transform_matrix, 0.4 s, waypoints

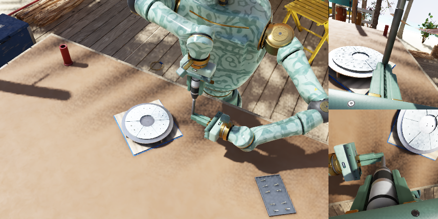R 469 63 261, 0 1 -100, 1 -100 -1, 33. L 470 73 117, -7 -99 -8, -100 7 0, 2. Base. Camera 1157 340 976, -57 -34 -75, -51 86 0
right matrix: 1.000 0.008 0.001 0.469 0.008 -1.000 0.007 0.063 0.001 -0.007 -1.000 0.261; gripper: 0.033
left matrix: -0.003 -0.997 -0.074 0.470 -0.077 0.074 -0.994 0.073 0.997 0.003 -0.077 0.117; gripper: 0.002
base: 0.000 0.000 0.000

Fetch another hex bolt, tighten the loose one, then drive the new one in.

right matrix: 1.000 0.007 0.000 0.469 0.007 -1.000 0.005 0.062 0.000 -0.005 -1.000 0.262; gripper: 0.023
left matrix: -0.002 -0.997 -0.074 0.470 -0.069 0.074 -0.995 0.073 0.998 0.003 -0.069 0.118; gripper: 0.003
